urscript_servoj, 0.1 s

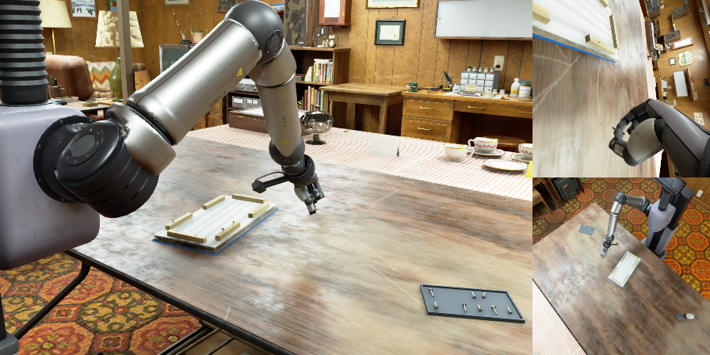R joints 134 13 13 100 49 14 -100, 592 -143 57, 22 -33 -92, 84 53 0, 0, tips 15 34 90, 16 45 92, 6 36 59, -8 34 52. Torso joints 654. Base. Camera -301 -706 438, 76 59 -27, 62 -79 1
servoj([2.3343, 0.2258, 0.2299, 1.7535, 0.8588, 0.2401, -1.7472])
rq_move(255)
set_thumb([0.015, 0.034, 0.090])
set_index([0.016, 0.045, 0.092])
set_middle([0.006, 0.036, 0.059])
set_ring([-0.008, 0.034, 0.052])
set_torso([0.654])
set_base([0.000, 0.000, 0.0000])

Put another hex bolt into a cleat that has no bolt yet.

servoj([2.2736, 0.1539, 0.3181, 1.6781, 0.7861, 0.2257, -1.8154])
set_thumb([0.015, 0.034, 0.089])
set_index([0.015, 0.043, 0.092])
set_torso([0.655])
set_base([0.000, 0.000, 0.0001])
